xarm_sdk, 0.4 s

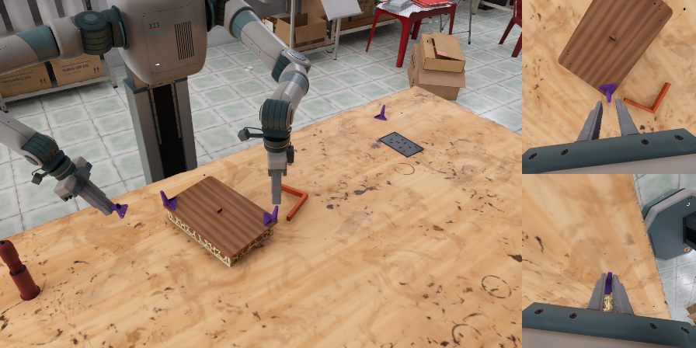R 420 -394 819, 23 44 -87, -80 59 8, 15. L 744 -1 916, 1 1 -100, -84 54 0, 30. Base. Camera 1458 -525 1684, -66 44 -62, 55 83 0
right.set_servo_cartesian([419.8, -394.2, 819.3, 174.5, 29.2, -129.1])
right.set_gripper_position(96)
left.set_servo_cartesian([743.8, -0.8, 916.2, 179.9, 0.8, -122.9])
left.set_gripper_position(201)
base.move(0.0, 0.0, 0.0)

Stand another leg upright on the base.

right.set_servo_cartesian([422.5, -391.3, 827.6, 161.0, 28.8, -153.4])
right.set_gripper_position(2)
left.set_servo_cartesian([744.1, -0.2, 926.5, 179.8, 0.8, -122.9])
